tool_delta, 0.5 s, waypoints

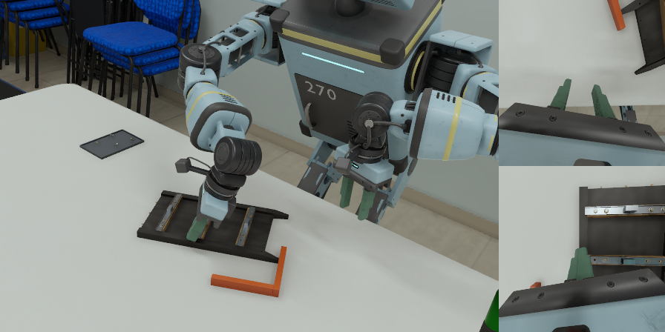R -64 670 862, -38 92 0, -2 -1 100, 0. L 260 583 871, 1 100 0, -60 0 80, 40. Base. Camera 1461, 4 50 87, 100 -8 0

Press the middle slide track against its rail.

R480497495501495498501 L500498500499501501500 B500501500
